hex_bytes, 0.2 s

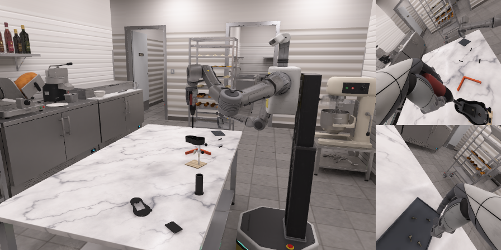R 298 618 2346, 0 100 0, -24 0 97, 3, tips 17 37 122, 19 65 124, 7 47 80, -11 44 72. L 32 265 1587, 0 100 4, 16 4 -99, 29, tips 16 -32 133, 25 -76 135, 7 -77 135, -11 -72 131. Base. Camera 1424, 0 24 97, 100 0 0

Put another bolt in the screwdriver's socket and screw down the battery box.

800800800800800800F808008008008008008008008008008008008007D47F48C580B7DC774DE3800800800800800800800800800800800800800800800
